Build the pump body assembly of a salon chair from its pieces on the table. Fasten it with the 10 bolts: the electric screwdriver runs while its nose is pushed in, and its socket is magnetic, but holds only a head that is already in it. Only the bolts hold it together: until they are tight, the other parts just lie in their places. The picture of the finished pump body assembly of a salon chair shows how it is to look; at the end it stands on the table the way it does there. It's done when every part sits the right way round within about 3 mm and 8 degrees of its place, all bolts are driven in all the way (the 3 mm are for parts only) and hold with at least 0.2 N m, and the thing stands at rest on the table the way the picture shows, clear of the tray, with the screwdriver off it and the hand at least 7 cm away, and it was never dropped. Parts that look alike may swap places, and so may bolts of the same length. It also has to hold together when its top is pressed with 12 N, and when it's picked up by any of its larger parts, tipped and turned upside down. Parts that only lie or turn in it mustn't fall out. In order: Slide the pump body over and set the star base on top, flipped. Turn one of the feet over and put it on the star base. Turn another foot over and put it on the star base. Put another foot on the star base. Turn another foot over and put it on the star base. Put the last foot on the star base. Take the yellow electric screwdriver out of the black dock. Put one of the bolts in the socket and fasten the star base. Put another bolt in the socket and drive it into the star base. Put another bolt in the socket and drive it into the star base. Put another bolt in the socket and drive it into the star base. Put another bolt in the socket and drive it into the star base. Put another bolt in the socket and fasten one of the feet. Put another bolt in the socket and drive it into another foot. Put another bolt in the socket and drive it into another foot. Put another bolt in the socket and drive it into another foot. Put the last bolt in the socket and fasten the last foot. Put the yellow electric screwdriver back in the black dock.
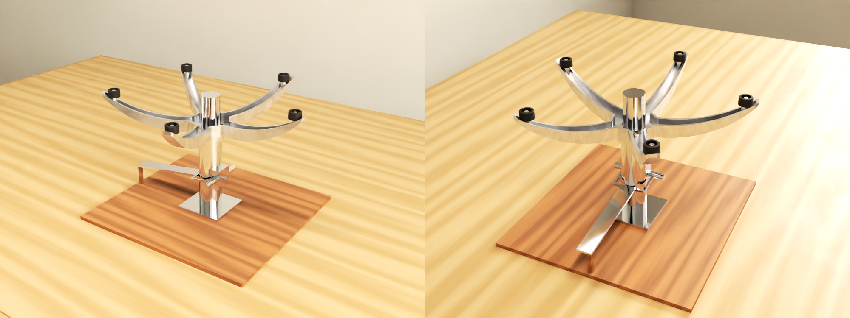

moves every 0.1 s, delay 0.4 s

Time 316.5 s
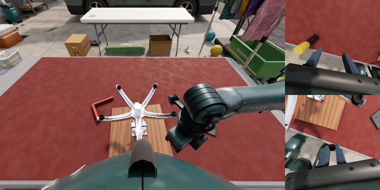C548 R529603285501600500583500556018e607553292 L352585308501600501600499505060e368541235 E500547

R468493497500506501500 L474497490
R477497497500504500500 L482498494500501500500
R486500497500503500500 L489499497
R494503498
R499503499
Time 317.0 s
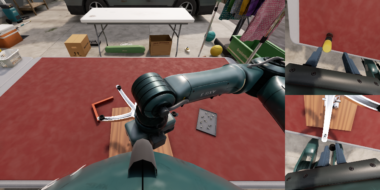C548 R505596283501600500591499542018e578551307 L330583300500600500600500500060e368541235 E500547

hold
hold
hold
hold
hold
